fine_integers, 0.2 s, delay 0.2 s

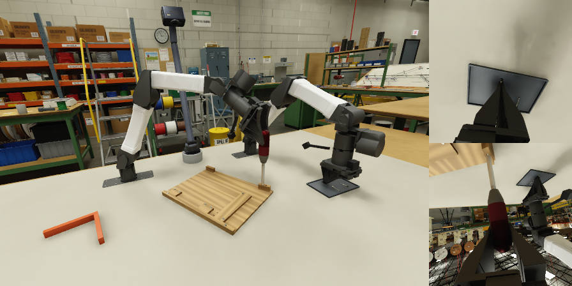R 385 146 950, 74 39 -55, -47 88 0, 35. L 451 376 775, 0 0 -100, -1 100 0, 1. Camera 891 -222 1161, -88 34 -33, 38 93 -5
38540,14589,95001,-5199,21054,2826,3488,45055,37606,77509,159,-31404,4,145

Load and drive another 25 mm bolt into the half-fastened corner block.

38581,14564,94893,-5187,21045,2802,2488,45057,37604,77511,157,-31412,4,0
